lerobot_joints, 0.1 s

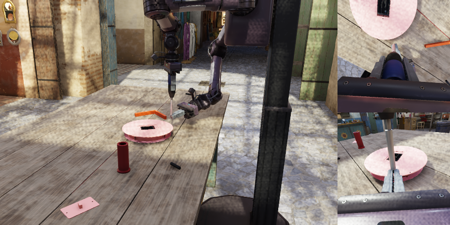R joints 31 27 -119 75 53 5 -128, 365 42 825, 59 78 -19, 80 -60 0, 2. L joints 86 23 -106 110 -75 -10 27, 372 51 973, 0 0 -100, 51 -86 0, 37. Torso joints 857. Base. Camera 19 1380 1273, 25 -92 -30, -96 -27 1
{"right_j1.pos": 30.9, "right_j2.pos": 26.6, "right_j3.pos": -118.9, "right_j4.pos": 74.5, "right_j5.pos": 53.5, "right_j6.pos": 5.2, "right_j7.pos": -127.9, "right_grip.pos": 2, "left_j1.pos": 86.1, "left_j2.pos": 23.3, "left_j3.pos": -105.7, "left_j4.pos": 110.1, "left_j5.pos": -75.0, "left_j6.pos": -9.7, "left_j7.pos": 26.6, "left_grip.pos": 33, "t1.pos": 856.7, "forward.pos": 0.0, "left.pos": 0.0, "turn_left.pos": 0.0}

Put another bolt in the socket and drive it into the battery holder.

{"right_j1.pos": 30.8, "right_j2.pos": 26.5, "right_j3.pos": -118.9, "right_j4.pos": 74.3, "right_j5.pos": 53.7, "right_j6.pos": 5.4, "right_j7.pos": -127.8, "right_grip.pos": 9, "left_j1.pos": 86.1, "left_j2.pos": 23.3, "left_j3.pos": -105.6, "left_j4.pos": 110.1, "left_j5.pos": -75.1, "left_j6.pos": -9.4, "left_j7.pos": 26.6, "left_grip.pos": 0, "t1.pos": 856.8, "forward.pos": 0.0, "left.pos": 0.0, "turn_left.pos": 0.0}
